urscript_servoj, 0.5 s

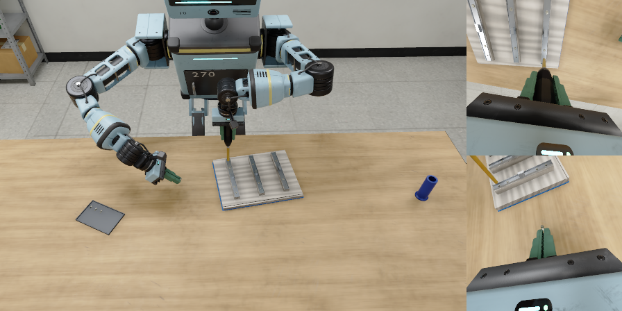R joints 104 50 -96 93 -60 48 -64, 526 -155 830, 0 69 -73, 100 -1 0, 2. L joints 127 22 -96 112 97 -85 90, 413 41 939, -1 0 -100, 0 -100 0, 29. Torso joints 395. Base. Camera 1385 19 1871, -68 3 -73, 4 100 0
servoj([1.8177, 0.8702, -1.6676, 1.6318, -1.0478, 0.8377, -1.1215]) # right
rq_move(251) # right
servoj([2.2110, 0.3763, -1.6696, 1.9551, 1.6980, -1.4756, 1.5649]) # left
rq_move(187) # left
set_torso([0.395])
set_base([0.000, 0.000, 0.0000])

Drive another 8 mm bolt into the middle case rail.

servoj([1.8174, 0.8711, -1.6676, 1.6324, -1.0480, 0.8374, -1.1219]) # right
rq_move(254) # right
servoj([2.0582, 0.4853, -1.4880, 1.7975, 1.7206, -1.2236, 1.2919]) # left
rq_move(254) # left
set_base([0.000, 0.000, 0.0001])
